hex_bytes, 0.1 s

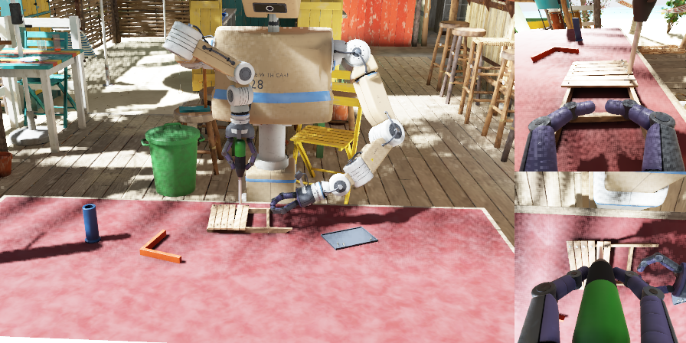R -53 656 1684, -1 100 -3, 100 1 -5, 28, tips 0 -22 145, 0 23 146. L 45 774 1614, -94 35 1, 1 0 100, 12, tips 0 14 130, 0 -14 130. Base. Camera 828, 0 37 93, 100 0 0

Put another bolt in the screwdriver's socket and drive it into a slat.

801800819800800800E56800800800800800800800800800800800800E74800800800800800800800800800
